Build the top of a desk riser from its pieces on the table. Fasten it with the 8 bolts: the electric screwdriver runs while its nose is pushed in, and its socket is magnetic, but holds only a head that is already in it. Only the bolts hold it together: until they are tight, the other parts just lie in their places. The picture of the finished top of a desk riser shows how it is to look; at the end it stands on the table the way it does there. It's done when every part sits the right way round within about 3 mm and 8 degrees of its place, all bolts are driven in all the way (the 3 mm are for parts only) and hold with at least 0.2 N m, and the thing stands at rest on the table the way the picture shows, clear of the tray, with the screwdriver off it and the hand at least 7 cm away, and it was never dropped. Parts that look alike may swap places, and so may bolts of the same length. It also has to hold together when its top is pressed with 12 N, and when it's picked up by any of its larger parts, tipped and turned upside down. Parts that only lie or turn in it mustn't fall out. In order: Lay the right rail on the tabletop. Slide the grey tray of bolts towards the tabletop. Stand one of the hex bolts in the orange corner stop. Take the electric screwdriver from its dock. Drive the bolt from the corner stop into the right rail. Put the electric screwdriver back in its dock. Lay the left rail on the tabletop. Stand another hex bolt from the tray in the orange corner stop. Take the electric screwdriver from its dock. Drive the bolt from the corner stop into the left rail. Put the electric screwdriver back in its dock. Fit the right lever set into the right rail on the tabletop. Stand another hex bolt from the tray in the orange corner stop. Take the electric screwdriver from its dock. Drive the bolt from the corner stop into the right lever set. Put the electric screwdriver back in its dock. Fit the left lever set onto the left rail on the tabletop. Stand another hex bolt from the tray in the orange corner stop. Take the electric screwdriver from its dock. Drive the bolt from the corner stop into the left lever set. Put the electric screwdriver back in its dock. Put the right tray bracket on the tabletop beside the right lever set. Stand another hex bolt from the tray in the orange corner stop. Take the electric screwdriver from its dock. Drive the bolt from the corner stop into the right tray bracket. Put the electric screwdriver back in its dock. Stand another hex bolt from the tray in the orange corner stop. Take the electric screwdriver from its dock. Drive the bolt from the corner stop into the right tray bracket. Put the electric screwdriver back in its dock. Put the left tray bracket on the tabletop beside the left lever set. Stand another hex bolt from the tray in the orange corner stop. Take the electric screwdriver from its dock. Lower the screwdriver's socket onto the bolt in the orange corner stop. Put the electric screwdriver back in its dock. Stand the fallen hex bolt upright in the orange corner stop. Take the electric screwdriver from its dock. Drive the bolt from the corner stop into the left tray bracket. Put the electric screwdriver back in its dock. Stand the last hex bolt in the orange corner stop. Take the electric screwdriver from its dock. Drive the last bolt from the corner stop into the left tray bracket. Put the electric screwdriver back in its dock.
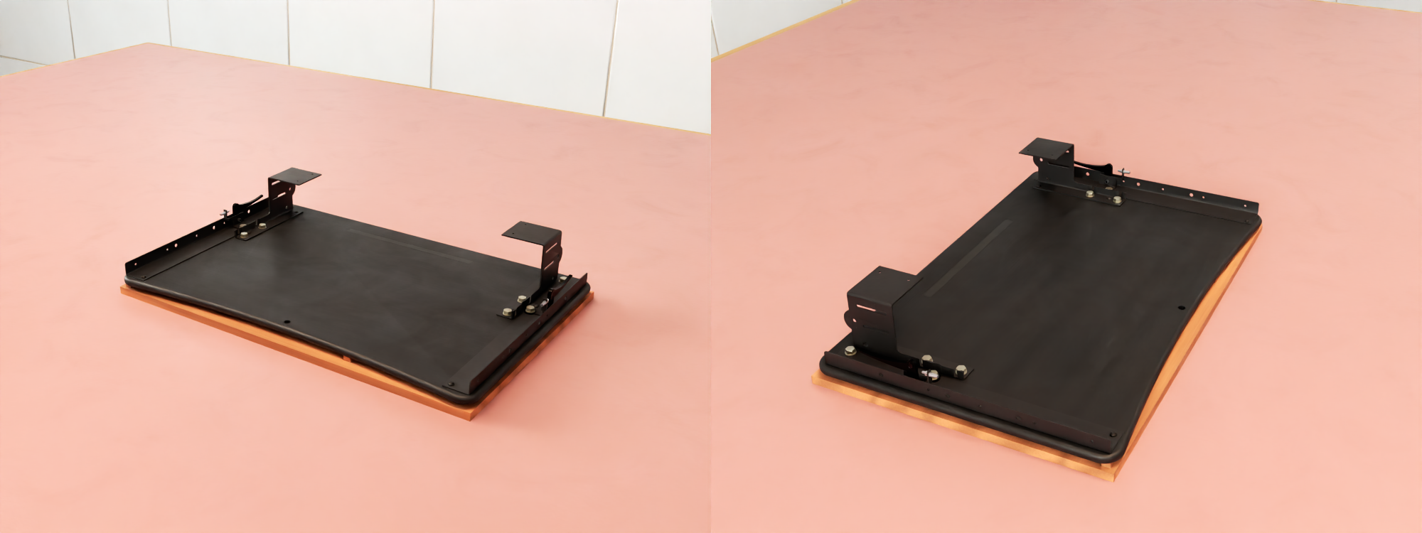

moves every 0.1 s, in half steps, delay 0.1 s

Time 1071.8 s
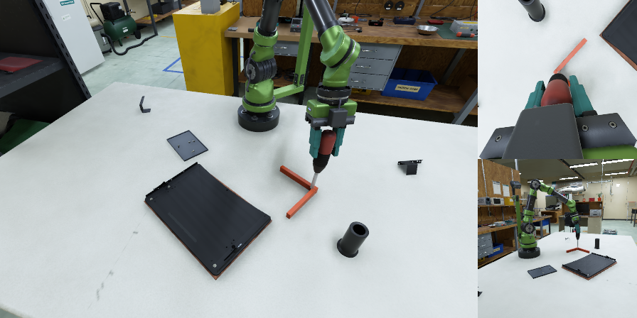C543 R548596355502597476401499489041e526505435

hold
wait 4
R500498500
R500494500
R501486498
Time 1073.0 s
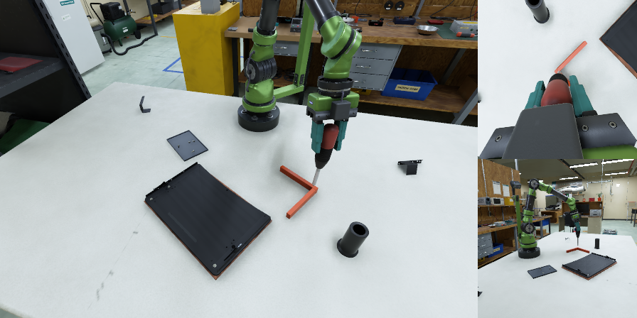C543 R548591354503597475401499487041e524505436

R500474500
R500484500
R500492500
hold
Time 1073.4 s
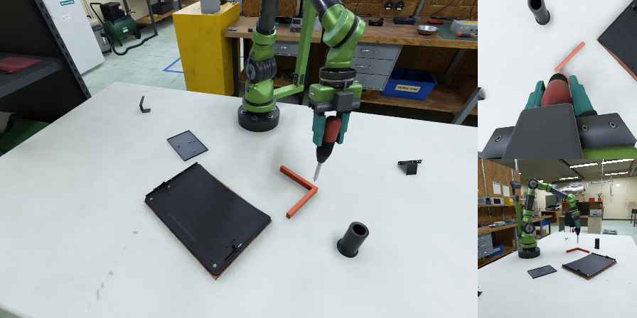C543 R548587355503597475401499487041e523504438

hold
hold
hold
hold
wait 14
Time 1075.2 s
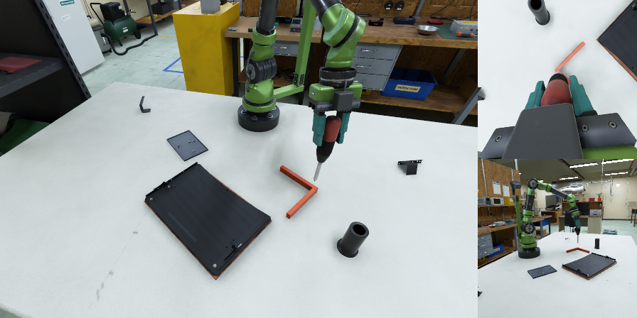C543 R548587355503597475401499487041e523504438

hold
hold
hold
hold
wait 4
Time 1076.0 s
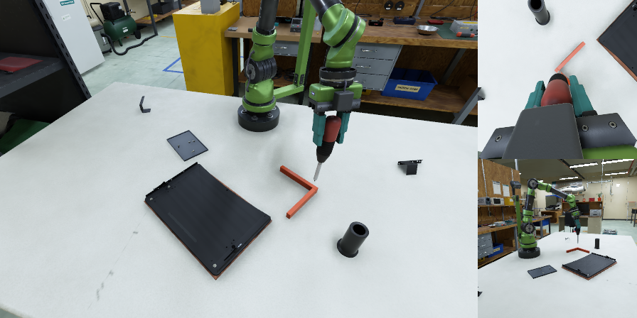C543 R548587355503597475401499487041e523504438

hold
hold
hold
hold
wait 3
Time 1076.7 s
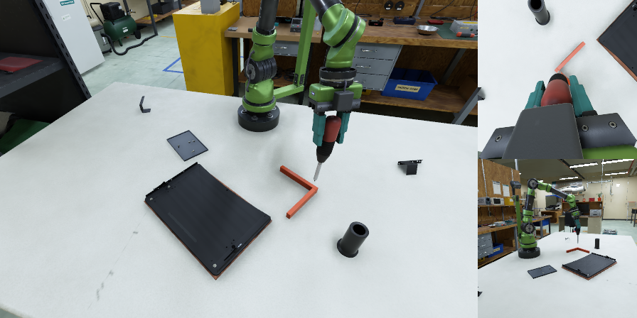C543 R548587355503597475401499487041e523504438

hold
hold
hold
hold
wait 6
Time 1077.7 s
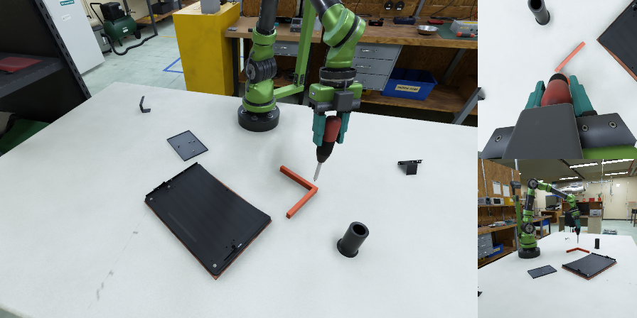C543 R548587355503597475401499487041e523504438

hold
hold
hold
hold
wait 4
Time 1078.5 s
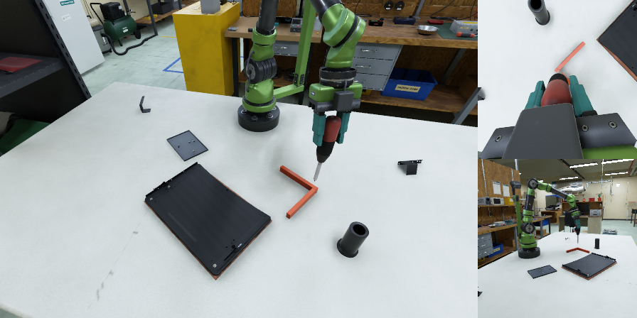C543 R548587355503597475401499487041e523504438

hold
hold
hold
hold
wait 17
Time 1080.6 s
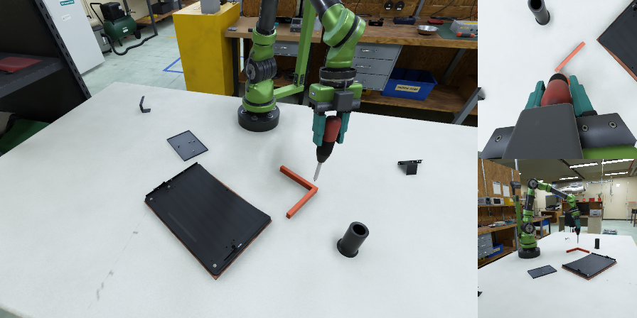C543 R548587355503597475401499487041e523504438

hold
hold
hold
hold
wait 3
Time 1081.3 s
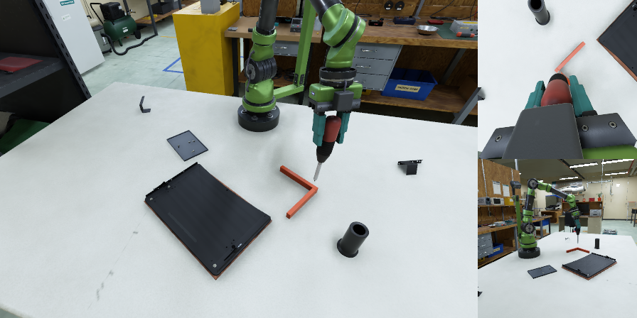C543 R548587355503597475401499487041e523504438

hold
hold
hold
hold
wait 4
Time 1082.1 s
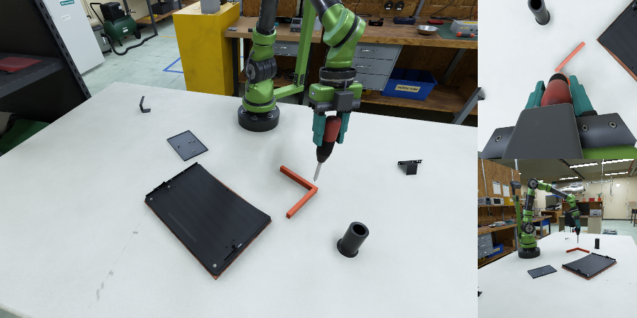C543 R548587355503597475401499487041e523504438

hold
hold
hold
hold
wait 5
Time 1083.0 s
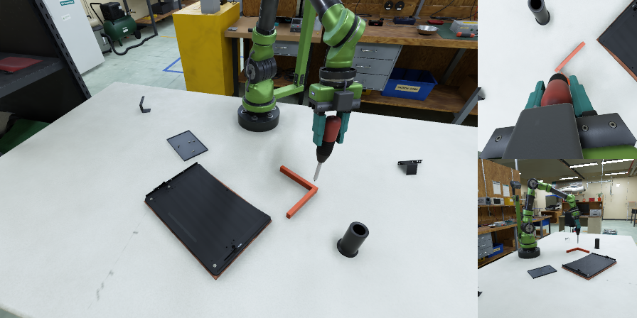C543 R548587355503597475401499487041e523504438

hold
hold
hold
hold
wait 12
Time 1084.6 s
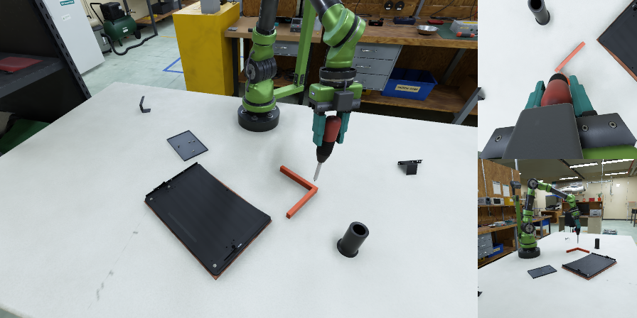C543 R548587355503597475401499487041e523504438

hold
hold
hold
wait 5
R488490493500506500500
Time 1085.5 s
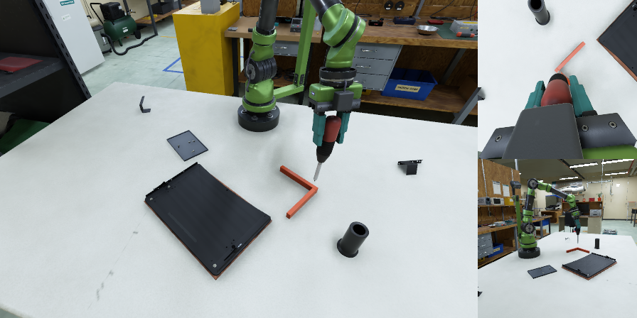C543 R548587355503597475401499487041e523504438

R474480482500516500500
R450478467500528500500
R429482455502540501500
R418484446500550500500
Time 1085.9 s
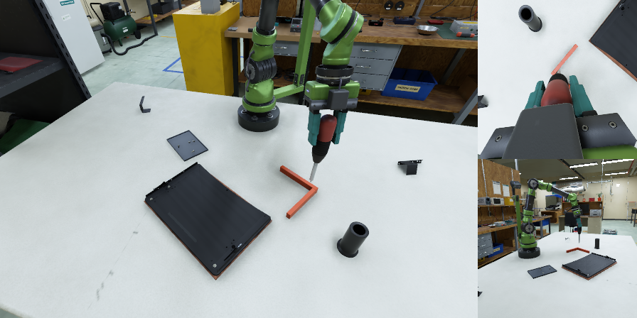C543 R542584350500597475400499499041e523505437

R419486441500552500500
R418492438500552500500
R416496437500552500500
R414498438497552501500
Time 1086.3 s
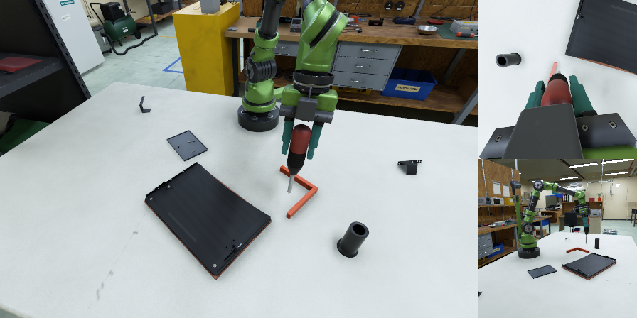C543 R524581338491597478407499537041e526508426

R415500439496552502500
R417506440496550502500e493540428
R419512441497548501500
R426516448497544501500
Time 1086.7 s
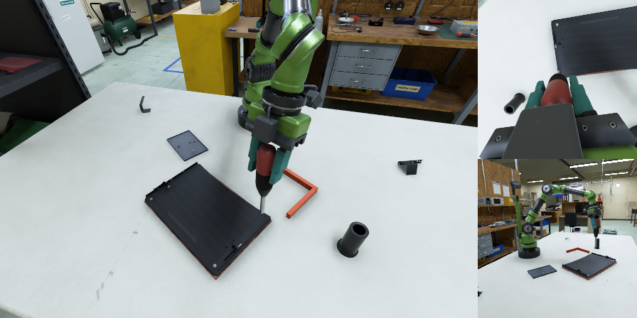C543 R506582324482597483429499570041e526515411

R439516454498538503500
R459518468499526502500
R480524483497514501500
R492518493
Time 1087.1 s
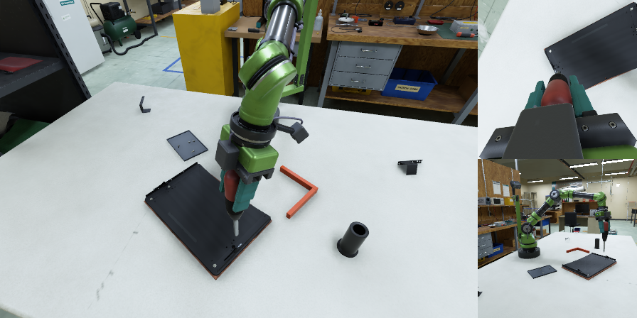C543 R492587314477597488451499587041e523526397

hold
hold
hold
hold
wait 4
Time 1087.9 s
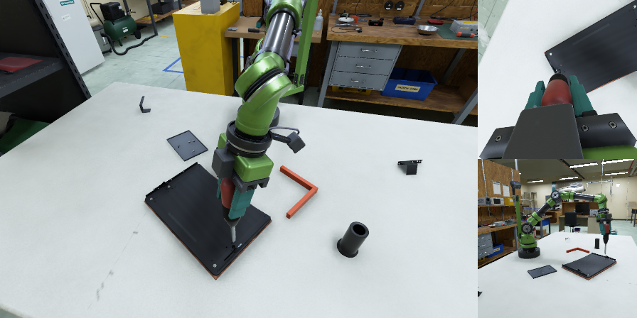C543 R491589313476596487453500588041e523527396

hold
hold
hold
hold
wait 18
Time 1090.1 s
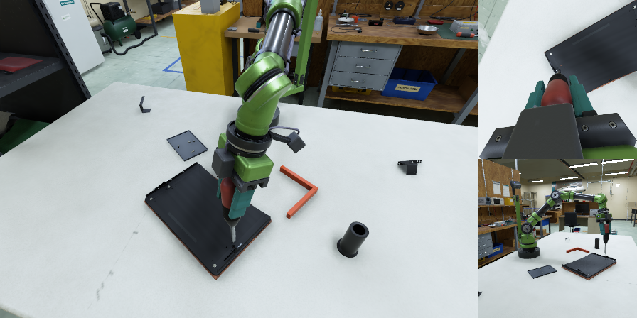C543 R491589313476596487453500588041e523527396

hold
hold
hold
hold
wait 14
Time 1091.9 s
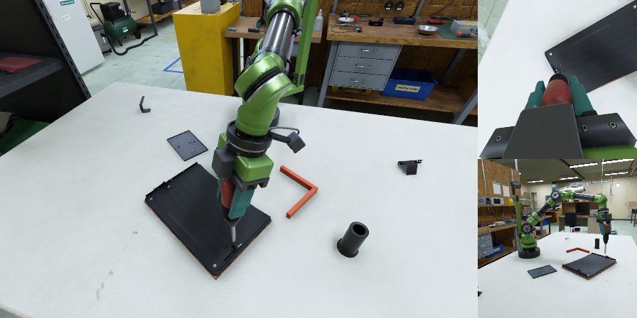C543 R491589313476596487453500588041e523527396

hold
hold
hold
hold
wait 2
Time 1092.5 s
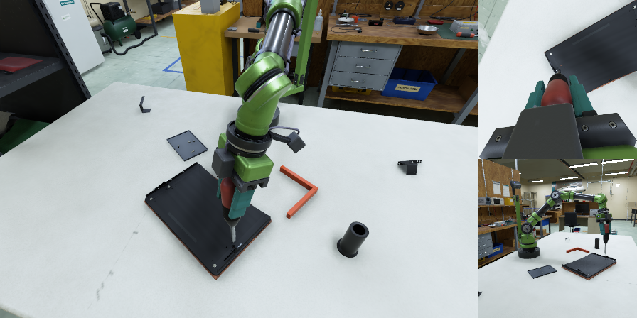C543 R491589313476596487453500588041e523527396

hold
hold
hold
hold
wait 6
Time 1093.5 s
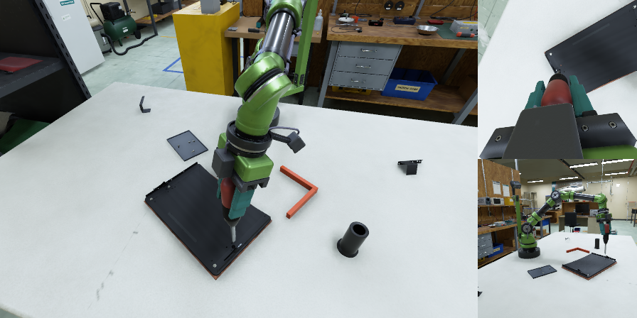C543 R491589313476596487453500588041e523527396

hold
hold
hold
hold
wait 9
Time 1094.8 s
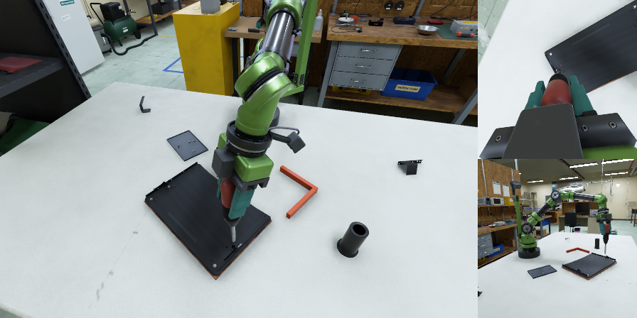C543 R491589313476596487453500588041e523527396

hold
hold
hold
hold
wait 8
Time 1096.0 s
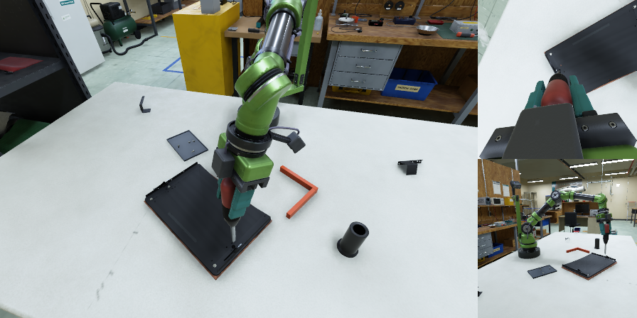C543 R491589313476596487453500588041e523527396

hold
hold
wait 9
R498506499
R499520497502502501500
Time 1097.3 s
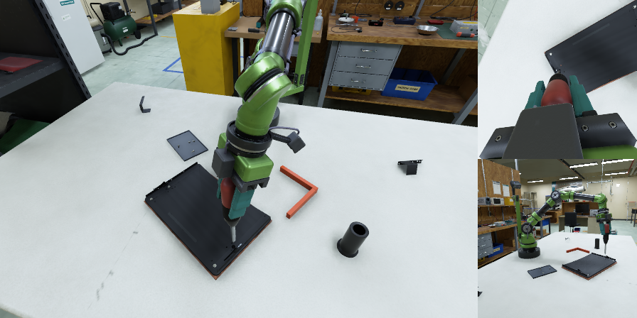C543 R491589313476596487453500588041e523527396

R498526499
R500520500
R500512500501500498500
hold
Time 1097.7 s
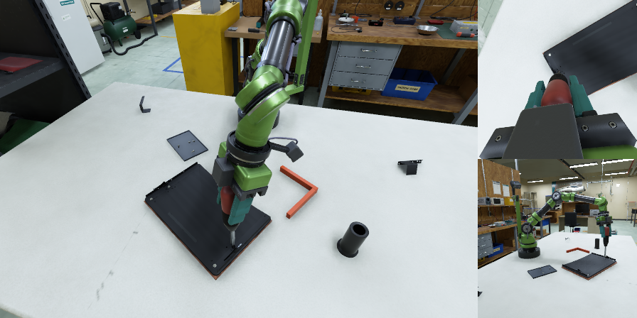C543 R491594313476596488454499589041e524528395

hold
hold
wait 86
R500500500
R500504500
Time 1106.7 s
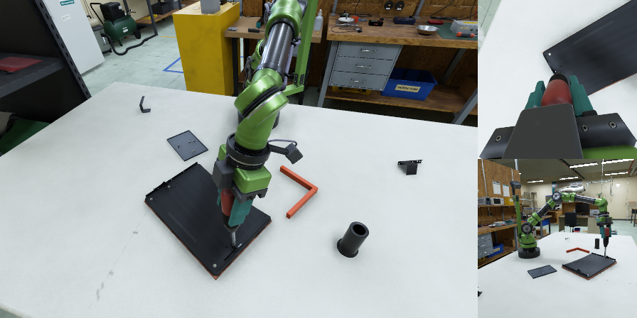C543 R491595313477597489454499589041e523528394

R500506500
R502504501
R502504501
R500504500
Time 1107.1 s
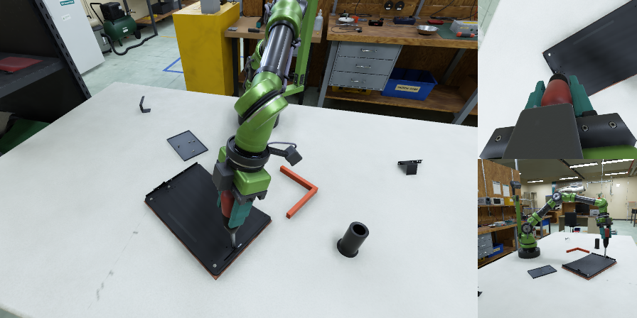C543 R491596313477597489454499589041e523529394

R500502500
hold
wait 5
R503500499
R502498501
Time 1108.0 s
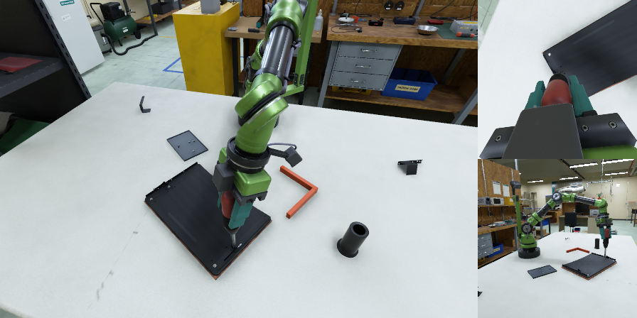C543 R491597313476597489454499589041e524529394

R501498503
hold
R497498501
R498498499
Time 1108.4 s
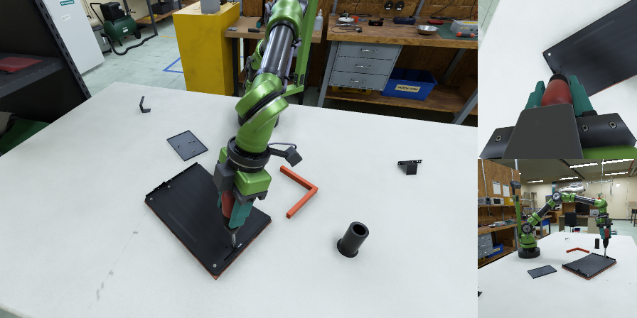C543 R491597313476596488454500589041e524528394

R499498497
R501498498
R503498499
R502498501
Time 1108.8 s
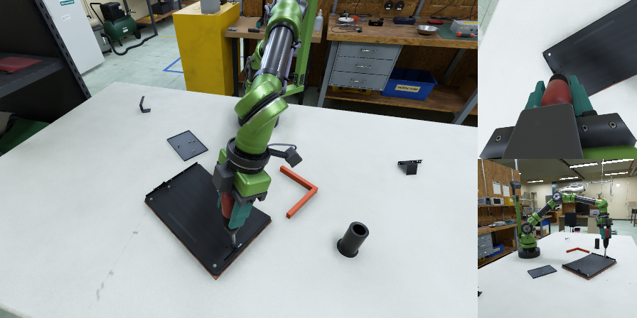C543 R491597313477597489454499589041e523529394

hold
hold
hold
hold
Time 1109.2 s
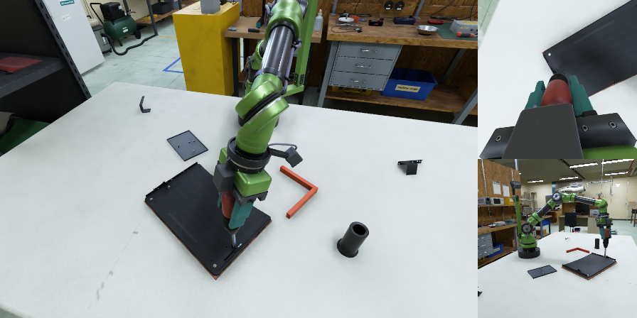C543 R491597313476597489454499589041e524529394

hold
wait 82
R499500502
R499502502
R499504502
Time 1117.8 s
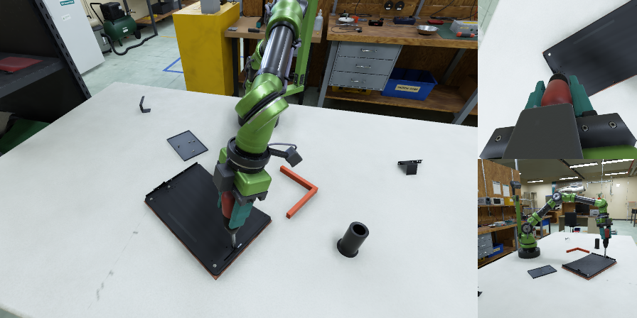C543 R491597313477597489454499589041e524529394

R502506501
R501508503
R501508503
R501508503
